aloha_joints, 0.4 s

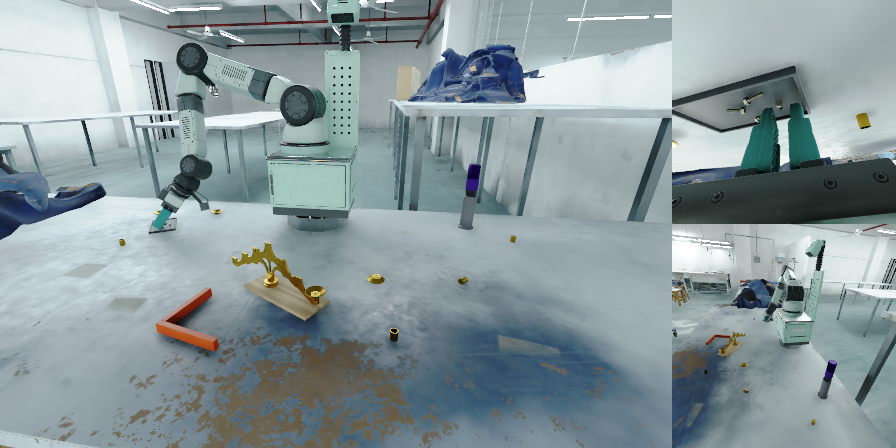R joints 97 66 25 125 8 -45 -35, 154 -486 24, 25 -57 -78, 92 40 0, 15. Camera 1032 231 401, -92 -14 -36, -15 99 0
[1.695, 1.149, 0.438, 2.173, 0.147, -0.780, -0.614, 0.16]

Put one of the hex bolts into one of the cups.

[1.695, 1.155, 0.436, 2.170, 0.144, -0.782, -0.614, 0.16]
